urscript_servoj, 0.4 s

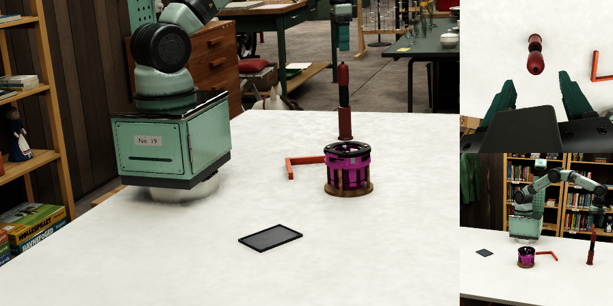R joints -57 51 10 57 -8 72 40, 298 521 291, 0 0 -100, 43 -90 0, 62. Camera 847 -1475 603, -41 86 -29, 91 40 -8
servoj([-0.9925, 0.8977, 0.1795, 0.9998, -0.1461, 1.2594, 0.7032])
rq_move(86)

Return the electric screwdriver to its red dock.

halt
